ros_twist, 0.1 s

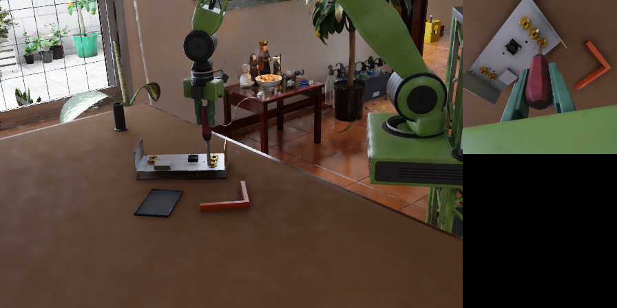R 653 75 163, -1 1 -100, -94 33 1, 28. Base. Camera 256 1571 725, 20 -90 -39, -98 -19 -4

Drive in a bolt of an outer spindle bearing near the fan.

twist: {linear: {x: -0.003, y: -0.003, z: 0.010}, angular: {x: 0.00, y: 0.00, z: 0.00}}
gripper: {position: 0.000}
cmd_vel: {linear: {x: 0.000, y: 0.000}, angular: {z: 0.00}}
